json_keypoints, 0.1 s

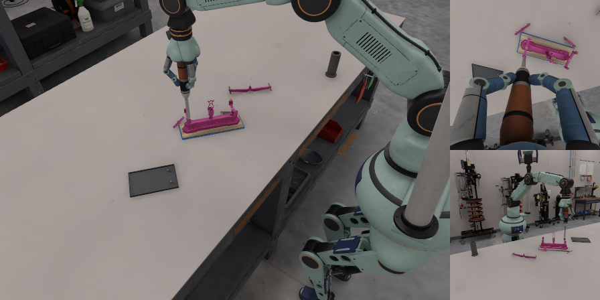R 601 173 230, -1 2 -100, -80 -60 0, 22, tips 0 -25 145, 15 7 144, -15 7 144. Base. Camera -13 787 836, 42 -55 -73, -80 -60 -1
{"arm": {"points": [602.4, 171.2, 350.2, 617.6, 186.2, 230.3, 583.8, 160.7, 230.3], "thumb": [0.0, -25.2, 145.3], "index": [14.6, 7.0, 143.8], "middle": [-14.6, 6.9, 143.7]}, "base": [0.0, 0.0, 0.000]}

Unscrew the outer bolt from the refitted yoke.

{"arm": {"points": [601.8, 171.8, 351.5, 611.9, 181.9, 231.6, 588.8, 166.4, 231.5], "thumb": [-2.0, 4.6, 128.9], "index": [-2.5, -6.0, 131.8], "middle": [11.8, -18.5, 117.2]}}
